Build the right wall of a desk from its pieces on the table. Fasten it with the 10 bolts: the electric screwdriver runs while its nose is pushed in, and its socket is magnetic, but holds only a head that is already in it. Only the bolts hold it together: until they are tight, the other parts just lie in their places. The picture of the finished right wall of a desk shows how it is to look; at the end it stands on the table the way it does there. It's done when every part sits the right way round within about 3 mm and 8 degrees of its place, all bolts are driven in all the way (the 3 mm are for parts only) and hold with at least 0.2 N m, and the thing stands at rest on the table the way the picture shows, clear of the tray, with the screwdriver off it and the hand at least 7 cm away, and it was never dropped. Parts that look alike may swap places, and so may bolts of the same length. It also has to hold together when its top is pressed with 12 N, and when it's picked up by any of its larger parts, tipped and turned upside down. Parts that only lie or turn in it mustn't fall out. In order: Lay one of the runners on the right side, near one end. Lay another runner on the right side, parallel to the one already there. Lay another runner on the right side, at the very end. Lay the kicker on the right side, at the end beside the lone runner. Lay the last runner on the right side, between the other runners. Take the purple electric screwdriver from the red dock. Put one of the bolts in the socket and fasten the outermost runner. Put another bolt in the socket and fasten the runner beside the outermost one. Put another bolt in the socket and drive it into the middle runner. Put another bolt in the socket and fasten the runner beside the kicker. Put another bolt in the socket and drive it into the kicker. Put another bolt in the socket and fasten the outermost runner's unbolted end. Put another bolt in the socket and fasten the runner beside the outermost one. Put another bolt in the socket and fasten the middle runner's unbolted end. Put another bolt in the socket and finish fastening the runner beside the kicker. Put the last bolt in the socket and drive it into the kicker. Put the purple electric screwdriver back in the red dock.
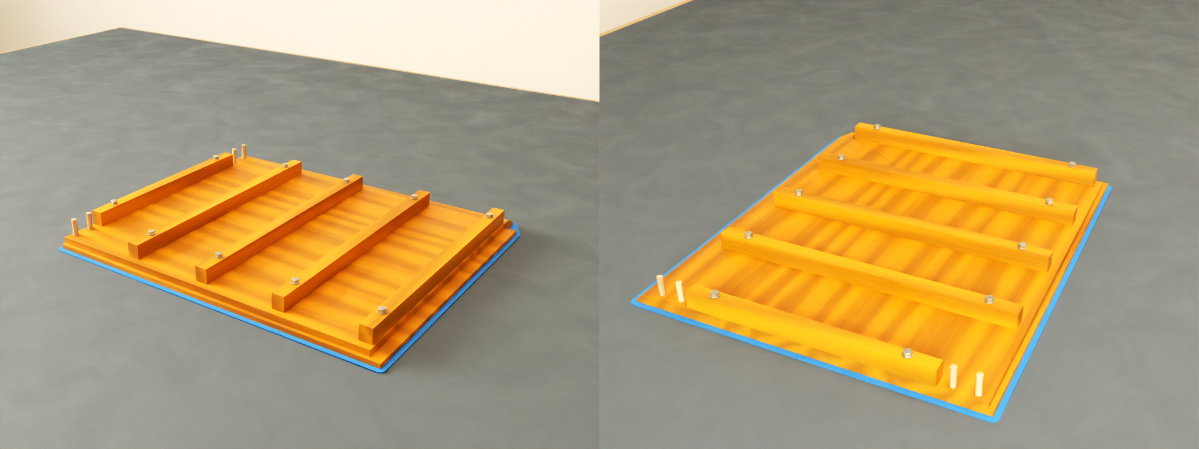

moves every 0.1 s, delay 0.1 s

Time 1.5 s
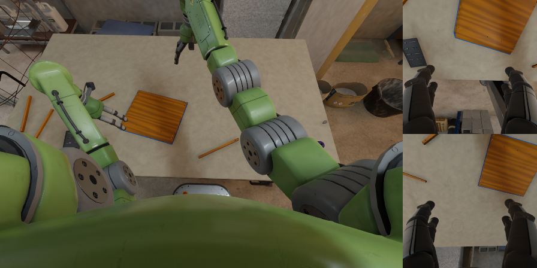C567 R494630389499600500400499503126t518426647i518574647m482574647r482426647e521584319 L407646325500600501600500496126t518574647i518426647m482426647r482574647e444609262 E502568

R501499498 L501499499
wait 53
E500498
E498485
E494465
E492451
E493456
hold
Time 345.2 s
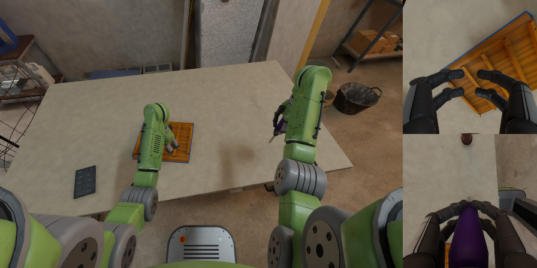C556 R581645358501600500500500400004t520490645i518509645m482513646r482483646e560606286 L457681354498600500427499568019t518518631i518483630m482482630r482518630e452635278 E500556

R446498499 L513493479499521500500m500501500
R446501499 L513495478499521500500
R447502498e482501498 L512495478499522500500t500498499i500502499m500502499r500498499
R449501498500500501500 L511495478499522500500t500496498i500506497m500505498r500495498
R449499498 L511494479500521500500t500495497i500509495m500508496r500492496
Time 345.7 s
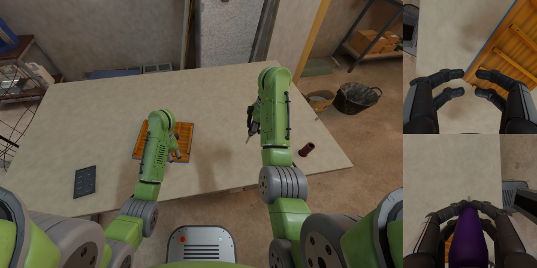C556 R553646358501600499500499400004t520490645i518509645m482513646r482483646e549608284 L464678343498600500458499591017t518516631i518483631m482483630r482516630e453636269 E500556

R448499499e483499502 L512495480500520500500t500494497i500509496m500509496r500491496
R448498499 L511495482499519500500t500496499i500505498m500506498r500494498
R448500497500500502500e483496502 L509496484499517500500t500503503i500495504m500496504r500505504
R457500496 L507497486499514500500
R470499497 L506497489500510499500m500494503r500506503
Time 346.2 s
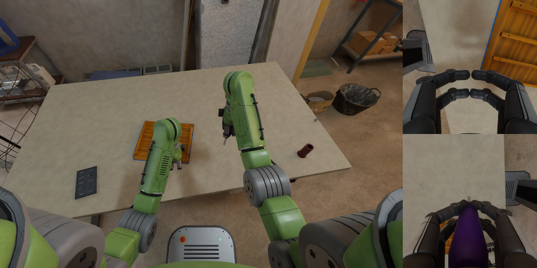C556 R527650358501600499500499400003t520490645i518509645m482513646r482483646e540610285 L470678334497600500493500600003t518510628i518491627m482492627r482508627e453637261 E500556

R484499498 L504499493500505499500
R494498499 L502499497500502500500
hold
hold
hold
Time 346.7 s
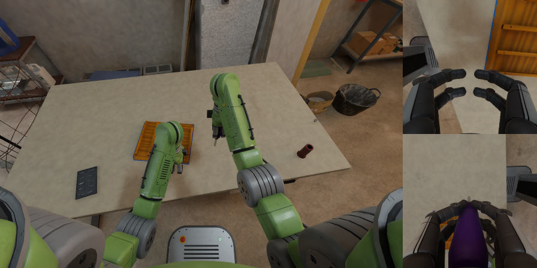C556 R518650358500600499500499400003t520490645i518509645m482513646r482483646e537611285 L471678331498600500503500600012t518514631i518486631m482486630r482514631e453637259 E500556

R500498498
hold
B501502501
B502509506
B505519513
B508530520
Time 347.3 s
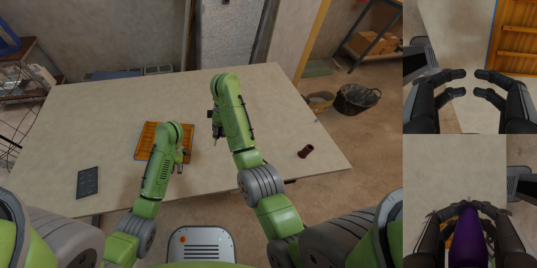C556 R517650358499600499500499400003t520490645i518509645m482513646r482483646e536611285 L471678332497600500503500600012t518514631i518486631m482486630r482514631e452637259 E500556

B511540526
B513549531
B515556536
B516561539
B516563541
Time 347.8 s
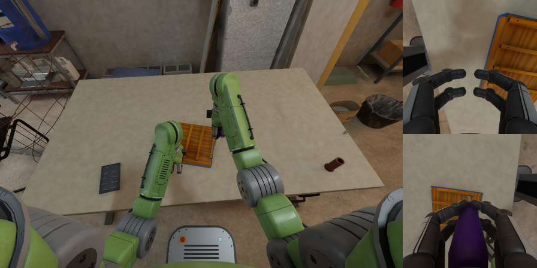C556 R517651358499600499500499400003t520490645i518509645m482513646r482483646e537611285 L471679331497600500503500600012t518514631i518486631m482486630r482514631e452637259 E500556

B515563541
B515562541
B515559539
B514553535
B512546530
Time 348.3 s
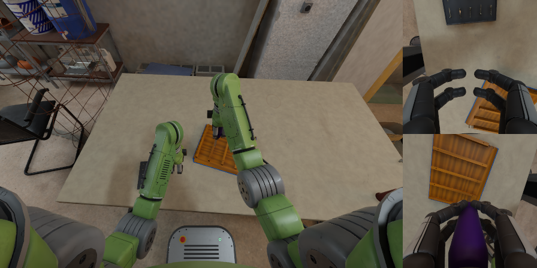C556 R518650357500600499500499400003t520490645i518509645m482513646r482483646e538611285 L472678331498600500503500600012t518514631i518486631m482486630r482514631e453637258 E500556

B510538524
B507528518
B504516511
hold
hold
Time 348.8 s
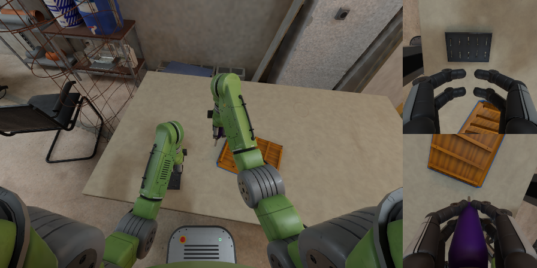C556 R519650357500600499500499400003t520490645i518509645m482513646r482483646e540611284 L473679331498600500503500600012t518514631i518486631m482486630r482514631e455636258 E500556

hold
hold
hold
hold
hold
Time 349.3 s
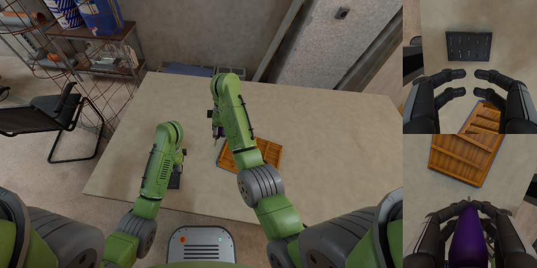C556 R518650358499600499500499400003t520490645i518509645m482513646r482483646e537611285 L471678332497600500503500600012t518514631i518486631m482486630r482514631e452637259 E500556

hold
hold
hold
hold
hold
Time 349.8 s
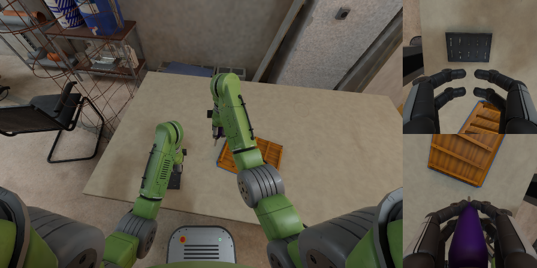C556 R518650358500600499500499400003t520490645i518509645m482513646r482483646e537611285 L471678331498600500503500600012t518514631i518486631m482486630r482514631e453637259 E500556

hold
hold
hold
hold
hold
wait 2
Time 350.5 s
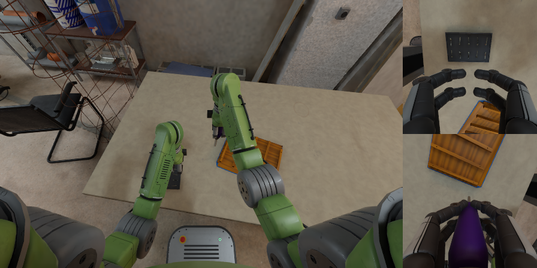C556 R518650358500600499500499400003t520490645i518509645m482513646r482483646e537611285 L471678331498600500503500600012t518514631i518486631m482486630r482514631e453637259 E500556

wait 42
R500497499 L500499499
L500498499
Le501506503
hold
Re499506503 L500500499e501510504
R500498499 L500500499
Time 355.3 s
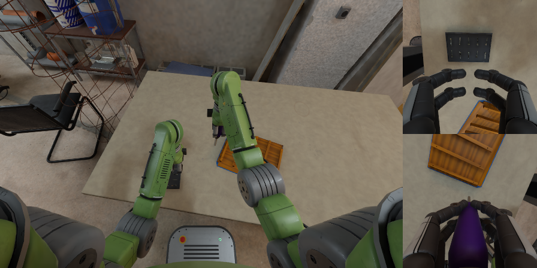C556 R518649358499600499500499400003t520490645i518509645m482513646r482483646e537610285 L471677331498600500503500600012t518514631i518486631m482486630r482514631e453636259 E500556

R500500498
hold
hold
hold
hold
hold
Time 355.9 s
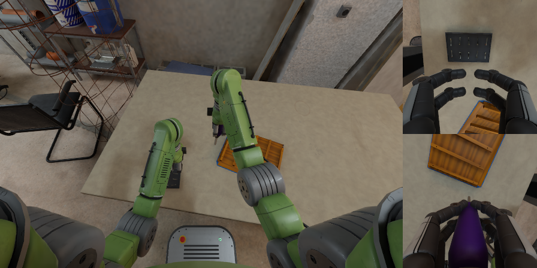C556 R518647358500600499500499400003t520490645i518509645m482513646r482483646e537609286 L471675331498600500503500600012t518514631i518486631m482486630r482514631e453636260 E500556

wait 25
L500503497500502500500
L501513493500507499500
L501523489500511499500
R500498499 L501528486500514499500
L501529485500515499500
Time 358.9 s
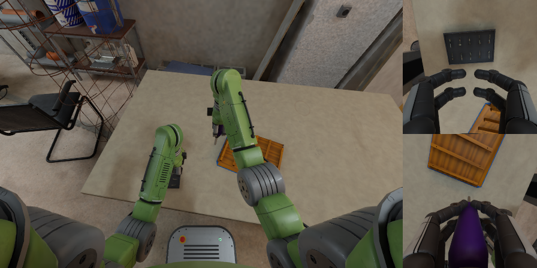C556 R518647357500600499500499400003t520490645i518509645m482513646r482483646e537609286 L472682329498600500514501599012t518514631i518486631m482486630r482514631e452638257 E500556

L502531485500515498500
L502532486500514498500
L501529486500514498500
L500522488500512499500
L500512493
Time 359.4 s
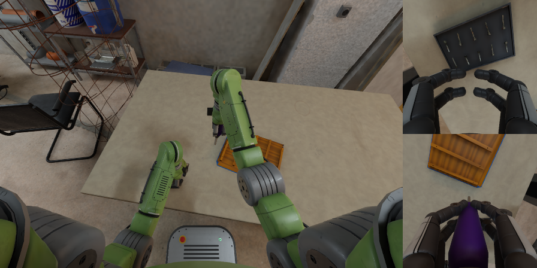C556 R518647358500600499500499400003t520490645i518509645m482513646r482483646e537609286 L473698322501600499540501592012t518514631i518486631m482486630r482514631e450642249 E500556

L500503497
hold
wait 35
L500500499
L499501499500501500500
L499503499
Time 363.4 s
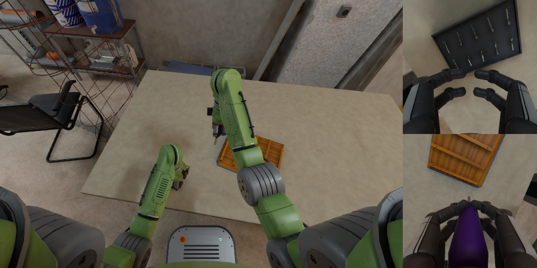C556 R518647358500600499500499400003t520490645i518509645m482513646r482483646e537609286 L473700321501600499542501591012t518514631i518486631m482486630r482514631e450642247 E500556

L498504500
L498505500
L499506500
L499508500
L500509499
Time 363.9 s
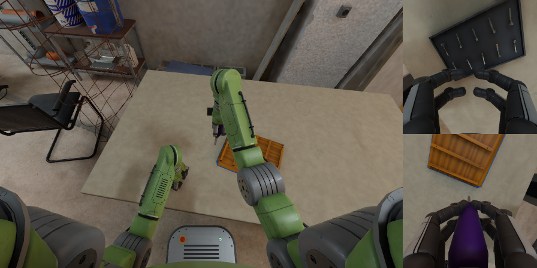C556 R518647358500600499500499400003t520490645i518509645m482513646r482483646e537609286 L472702321501600498543501590012t518514631i518486631m482486630r482514631e450643247 E500556

L500508499
L500507499
L500505499
L500503499
L500502499
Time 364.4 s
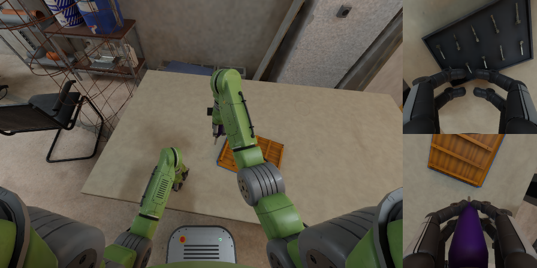C556 R518647358500600499500499400003t520490645i518509645m482513646r482483646e537609286 L472706321501600499543501590012t518514631i518486631m482486630r482514631e450643247 E500556

L500502499
Lt500495500i500504500m500503500r500497500
Lt500494500i500505500m500505500r500495500
L500501499i500505500
Lt500496500i500505500m500505500r500495500
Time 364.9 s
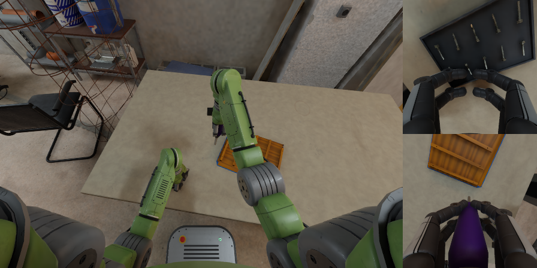C556 R518647358500600499500499400003t520490645i518509645m482513646r482483646e537609286 L472707321501600499543501590006t518510631i518488631m482488631r482512631e450643247 E500556

Lt500497500i500505500m500505500r500495500
L500501498t500497500i500505500m500505500r500495500
Lt500501500i500501500m500501500r500499500
Lt500499499i500503498m500503498r500497498
L500502499t500498498i500504497m500504496r500496496
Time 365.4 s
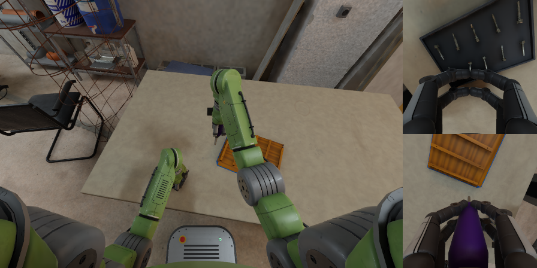C556 R518647358500600499500499400003t520490645i518509645m482513646r482483646e537609286 L472707321501600499543501590000t518507631i518493631m482493631r482507631e450643247 E500556

Lt500497499i500505498m500505497r500495497
hold
hold
L500501499500501499500
hold
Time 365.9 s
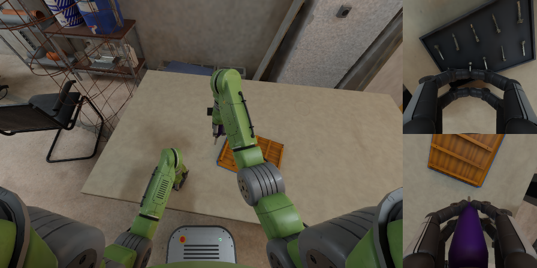C556 R518647358500600499500499400003t520490645i518509645m482513646r482483646e537609286 L472707322501600499543501590000t518507630i518493630m482494630r482506630e450643247 E500556

hold
L500501499500500500500
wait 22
L499499499
L499494499500501500500
L500489498500503500500t500497498i500505497
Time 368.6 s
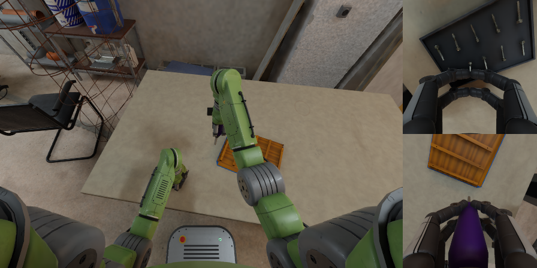C556 R518647358500600499500499400003t520490645i518509645m482513646r482483646e537609286 L472707321501600499544500590000t518507630i518494630m482494630r482506630e450643247 E500556

L500484498500506500500
L500480499500511500500
L499477500500515500500
L501476501500516500500
L502476502500516500500e502491508
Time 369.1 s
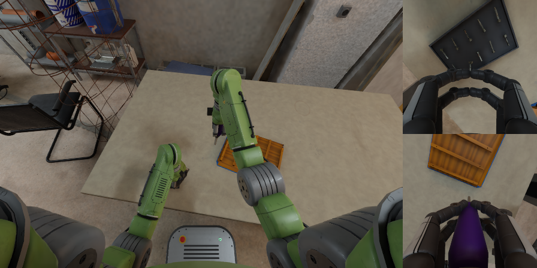C556 R518647358500600499500499400003t520490645i518509645m482513646r482483646e537609286 L471698321501600499559500581000t518507630i518494631m482494630r482506630e450642247 E500556

L503477504500517501500
L503480506501515502500
L504484506503510504500
L505488508506505506500
L506493510510502508500
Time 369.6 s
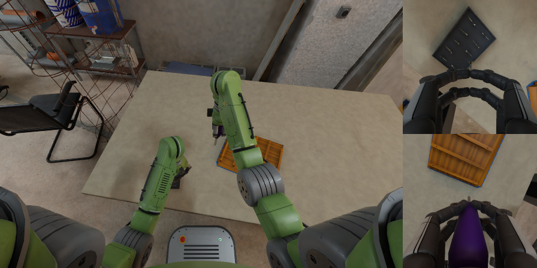C556 R518648358500600499500499400003t520490645i518509645m482513646r482483646e537610286 L473689324497600503577501564000t518507630i518494631m482494630r482506630e451640250 E500556

L507497511512500510500
L508501511513500511500
L509503512513500511500
L509504512513500511500
L508504513514500511500
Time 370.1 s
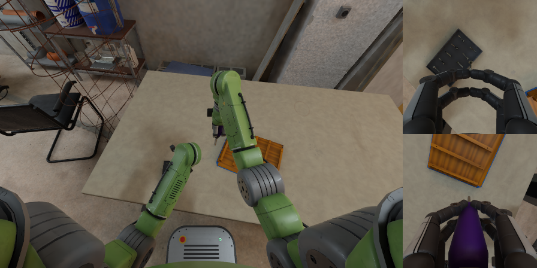C556 R518648358500600499500499400003t520490645i518509645m482513646r482483646e537610286 L477688332479595523577502564000t518507630i518494631m482494630r482506630e452641250 E500556

L507504514514500510500
L507504513514500510500
L507502513514500511500
R497497498 L506502512514500511500
R491496497 L506502512513500511500
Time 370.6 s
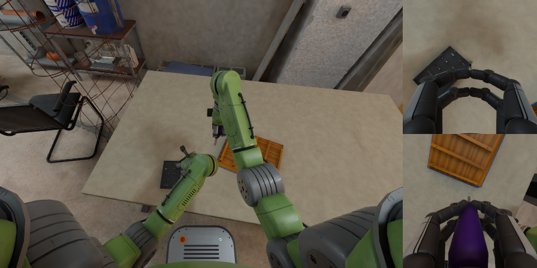C556 R518648358500600499500499400003t520490645i518509645m482513646r482483646e537610286 L480690340461580545577501564000t518507630i518494631m482494630r482506630e454642252 E500556

R483495497499500499500e493491503 L505503512513501511500
R477493497498500499500 L505504512513501511500
R473492497498500499500e488483506 L504504511514500511500e510504506
R471493497498500499500 L504503510514500510500
R470492497499500499500e485483506 L503502508513500510500
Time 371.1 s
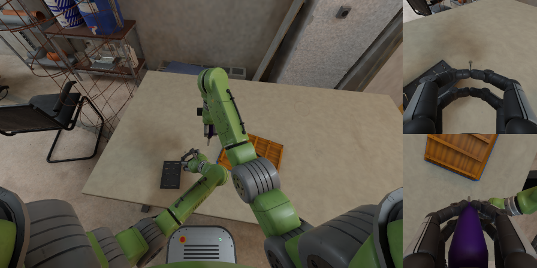C556 R507646357501600496500496400003t520490645i518509645m482513646r482483646e533605287 L482691347447558562576501565000t518507630i518494630m482494630r482506630e459643255 E500556

R471492497499500499500 L503502507513501511500
R472494497499500499500 L502502506514501511500
R472495496498500499500e484490508 L500502505514500511500e512503508
R472495497499500499500 L499502504513500511500
R475498498 L498502503512500511500
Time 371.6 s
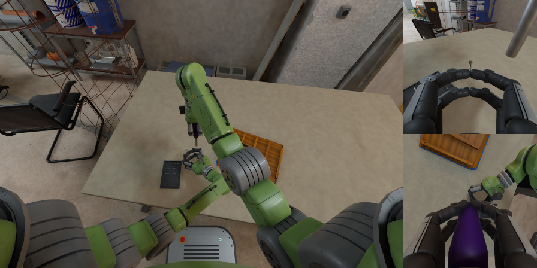C556 R492643355504600493499493400003t520490645i518509645m482513646r482483646e525598291 L483691351438530573576500564000t518507630i518494630m482494630r482506630e465642259 E500556

R479501498500500500500 L498500503511500509500
R482504498 L498500502509500507500
R486505497 L499500501506501505500
R492506496 L499501500503501503500
R497505496 L500500499502500501500
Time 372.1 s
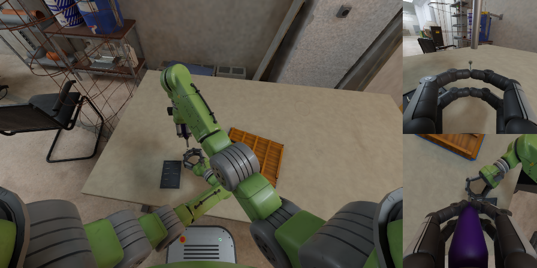C556 R483645355505600492499492400003t520490644i518509645m482513646r482483646e519598293 L482691353436510577577501564000t518507630i518494630m482494630r482506630e471641263 E500556

hold
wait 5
R500498499
hold
hold
hold
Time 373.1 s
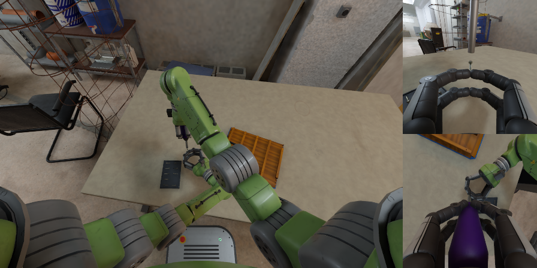C556 R482647354504600492499492400003t520490644i518509645m482513646r482483646e519599293 L482691353436509576577500564000t518507630i518494630m482494630r482506630e472641264 E500556

hold
hold
hold
hold
hold
hold
hold
Lt500498499
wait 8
L500497499
L500495500
L499494500
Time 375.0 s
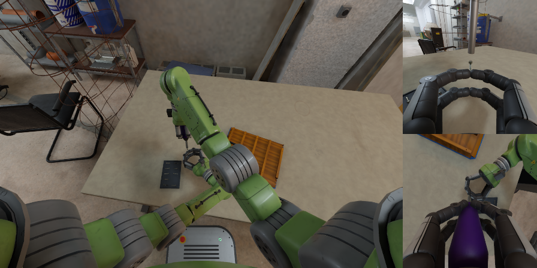C556 R482647354504600492499492400003t520490644i518509645m482513646r482483646e519599293 L482690353436509576577500564000t518507630i518494630m482494630r482506630e472641264 E500556

L500495499
L500496499
hold
hold
hold
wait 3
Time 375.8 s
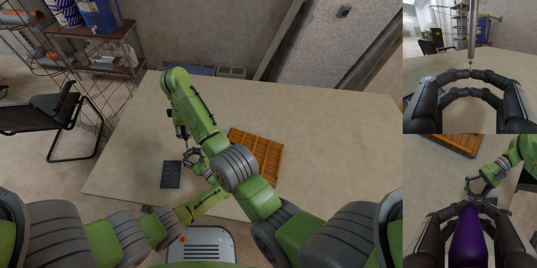C556 R482647354504600492499492400003t520490644i518509645m482513646r482483646e519599293 L482689353436509576577500564000t518507630i518494630m482494630r482506630e471641263 E500556

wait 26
L500498499
L500497499
L500496499
hold
L500497499
hold
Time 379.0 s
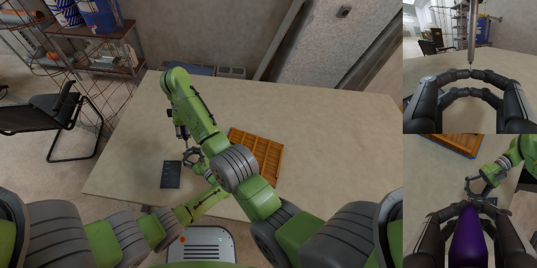C556 R482647355504600492499492400003t520490644i518509645m482513646r482483646e519599293 L482688353436509576577500564000t518507630i518494630m482494630r482506630e470642263 E500556

L500498499
L500498499
hold
hold
hold
hold
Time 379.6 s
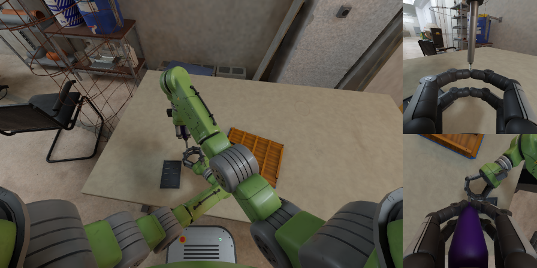C556 R482647355504600492499493400003t520490644i518509645m482513646r482483646e519599293 L482687353436509576577500564000t518507630i518494630m482494630r482506630e470642263 E500556

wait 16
Li500505496
hold
hold
hold
hold
hold
hold
hold
L500500499500501500500
L499500499500504500500
L499500499500506500500
L499500498500508500500
L499499498500508500500
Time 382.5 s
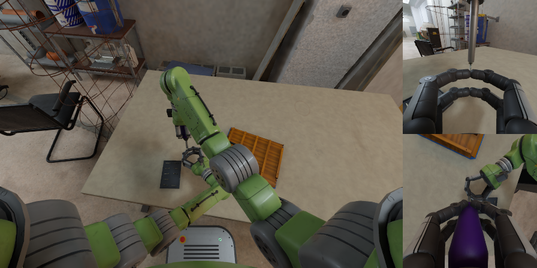C556 R482647354504600492499492400003t520490644i518509645m482513646r482483646e519599293 L482687353440509579580501560000t518507630i518494630m482494630r482506630e467643260 E500556

L499499498501508500500
L500498499501507500500
L500498499500505501500
L500497499
hold
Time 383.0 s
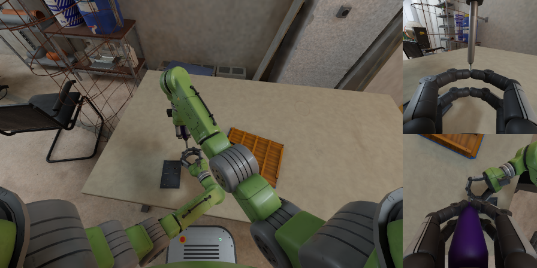C556 R482647355504600492499493400003t520490644i518509645m482513646r482483646e519599293 L482687353450509586587501550000t518507630i518494630m482494630r482506630e461645255 E500556

hold
hold
hold
Li500505497
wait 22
L500500499
L500500499500502500500
L501500498500506500500
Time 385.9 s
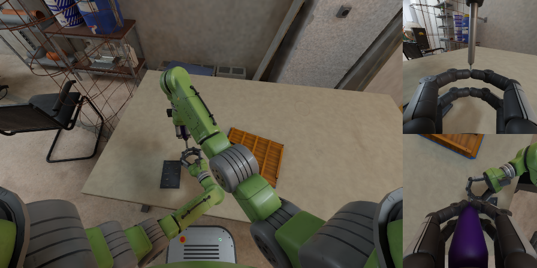C556 R482647355504600492499492400003t520490644i518509645m482513646r482483646e519599293 L482687353450509586587501550000t518507630i518494630m482494630r482506630e460645255 E500556

L500499497500507500500
hold
hold
L500498500
hold
